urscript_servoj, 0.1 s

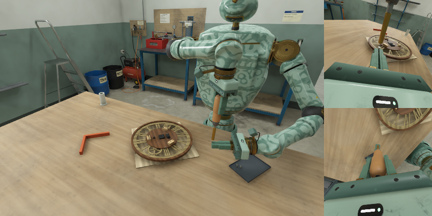R joints 105 -5 -83 61 134 -122 -24, 528 60 273, -1 0 -100, -75 -67 0, 34. L joints 36 38 -50 89 -52 38 -106, 524 69 98, 35 -93 -10, -94 -35 0, 2. Torso joints 287. Base. Camera 1099 160 578, -75 -45 -49, -51 86 -1
servoj([1.8362, -0.0799, -1.4563, 1.0617, 2.3437, -2.1224, -0.4162]) # right
rq_move(176) # right
servoj([0.6314, 0.6594, -0.8736, 1.5514, -0.9152, 0.6605, -1.8584]) # left
rq_move(251) # left
set_torso([0.287])
set_base([0.000, 0.000, 0.0000])

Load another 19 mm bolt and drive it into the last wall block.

servoj([1.8361, -0.0771, -1.4560, 1.0658, 2.3416, -2.1209, -0.4151]) # right
rq_move(199) # right
servoj([0.6355, 0.6549, -0.8758, 1.5466, -0.9166, 0.6625, -1.8576]) # left
rq_move(255) # left
